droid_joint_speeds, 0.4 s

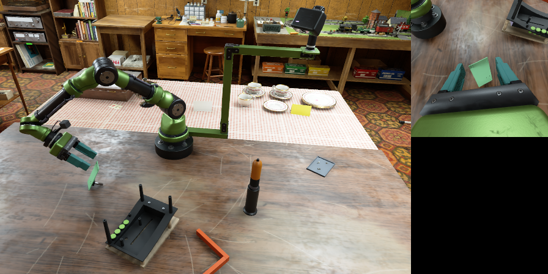R joints 47 47 -16 81 -16 129 -39, 262 -256 869, -5 78 -62, 98 15 12, 70. Camera 1036 231 1515, -83 -7 -55, -10 99 2

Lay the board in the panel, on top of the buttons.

[-0.18, 0.23, 0.12, -0.31, -0.45, 0.02, -0.11, 0.25]
